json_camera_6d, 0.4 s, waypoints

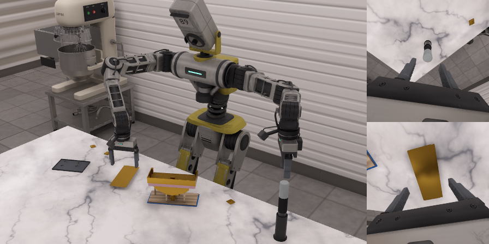R -255 180 1949, 2 91 41, -97 -9 23, 100. L 336 156 1481, 3 91 41, 8 -41 91, 58. Base. Camera 1031, -2 -91 -41
{"right": {"position": [-0.255, 0.180, 1.949], "rotation": [-0.243, 0.401, -0.883, -0.970, -0.086, 0.228], "gripper": 0.100}, "left": {"position": [0.336, 0.156, 1.481], "rotation": [-0.997, -0.008, 0.081, 0.077, -0.408, 0.910], "gripper": 0.058}, "base": [0.000, 0.000, 0.000]}

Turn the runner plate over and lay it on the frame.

{"right": {"position": [-0.254, 0.232, 1.970], "rotation": [-0.243, 0.402, -0.883, -0.970, -0.086, 0.227], "gripper": 0.100}, "left": {"position": [0.336, 0.156, 1.481], "rotation": [-0.997, -0.009, 0.081, 0.078, -0.408, 0.909], "gripper": 0.058}, "base": [0.000, 0.000, 0.000]}
